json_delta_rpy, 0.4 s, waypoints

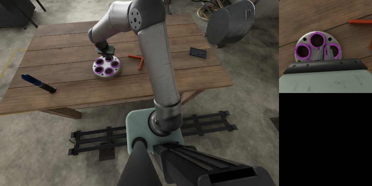R 560 292 88, 29 -7 -95, -24 -97 0, 10. Base. Camera -9 143 632, 40 -5 -91, -13 -99 0

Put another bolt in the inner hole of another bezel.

{"arm": {"position": {"x": 9.8, "y": -146.8, "z": 13.1}, "rotation": {"roll": 3.4, "pitch": 15.0, "yaw": 18.4}}}
